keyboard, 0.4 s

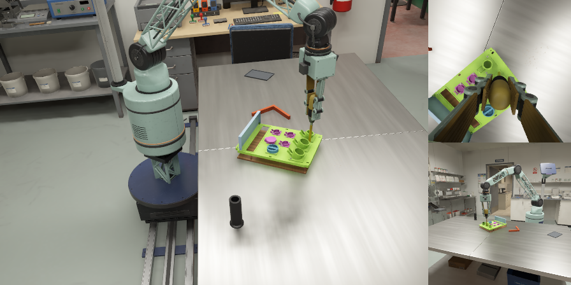R 313 750 1243, 0 100 1, 29 1 -96, 34. Base. Camera 1708, -5 57 82, 100 9 0

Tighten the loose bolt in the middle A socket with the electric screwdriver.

> a1 f4 x9
